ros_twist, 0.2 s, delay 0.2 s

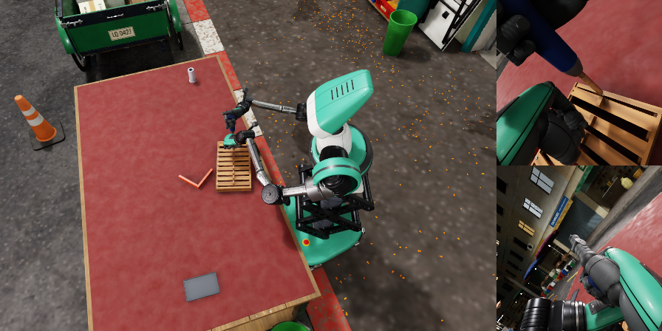R 511 -171 239, -21 97 10, 97 21 8, 0, tips 67 95 80, 22 43 80, 5 37 75, -12 34 69, -28 42 73. L 522 -166 62, 0 0 -100, -84 54 0, 0, tips 21 -44 80, 17 -47 124, 6 -43 74, -9 -40 66, -23 -39 60. Base. Camera 374 983 1579, 3 -56 -83, -100 -3 -2

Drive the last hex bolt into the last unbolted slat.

right_twist: {linear: {x: -0.002, y: 0.010, z: 0.000}, angular: {x: 0.00, y: 0.00, z: 0.00}}
right_gripper: {position: 0.000}
right_thumb: {thumb_x: 0.000, thumb_y: 0.000, thumb_z: 0.000}
right_index: {index_x: 0.000, index_y: 0.000, index_z: 0.000}
right_middle: {middle_x: 0.000, middle_y: 0.000, middle_z: 0.000}
right_ring: {ring_x: 0.000, ring_y: 0.000, ring_z: 0.000}
right_little: {little_x: 0.000, little_y: 0.000, little_z: 0.000}
left_twist: {linear: {x: 0.000, y: 0.000, z: 0.000}, angular: {x: 0.00, y: 0.00, z: 0.00}}
left_gripper: {position: 0.000}
left_thumb: {thumb_x: 0.000, thumb_y: 0.000, thumb_z: 0.000}
left_index: {index_x: 0.000, index_y: 0.000, index_z: 0.000}
left_middle: {middle_x: 0.000, middle_y: 0.000, middle_z: 0.000}
left_ring: {ring_x: 0.000, ring_y: 0.000, ring_z: 0.000}
left_little: {little_x: 0.000, little_y: 0.000, little_z: 0.000}
cmd_vel: {linear: {x: 0.000, y: 0.000}, angular: {z: 0.00}}
